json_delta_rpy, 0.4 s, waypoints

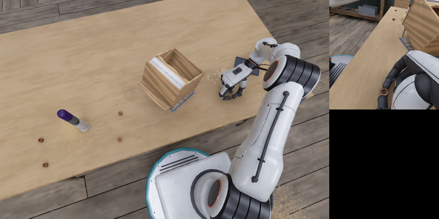R 435 -328 1, -43 5 -90, 11 99 0, 6, tips 24 46 155, 25 84 156, 9 62 96, -14 58 86, -30 57 78. Base. Camera 195 157 838, 32 -13 -94, -31 -95 3

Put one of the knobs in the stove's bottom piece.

{"arm": {"position": {"x": -1.3, "y": 0.5, "z": -3.9}, "rotation": {"roll": 0.4, "pitch": 4.1, "yaw": 0.0}, "grip": 0.07, "thumb": {"thumb_x": 0.1, "thumb_y": -2.2, "thumb_z": -0.3}, "index": {"index_x": 0.0, "index_y": 2.2, "index_z": -0.1}, "middle": {"middle_x": -0.1, "middle_y": 0.0, "middle_z": 0.8}, "ring": {"ring_x": 0.0, "ring_y": 0.1, "ring_z": -0.3}, "little": {"little_x": 0.5, "little_y": -0.5, "little_z": 0.4}}}
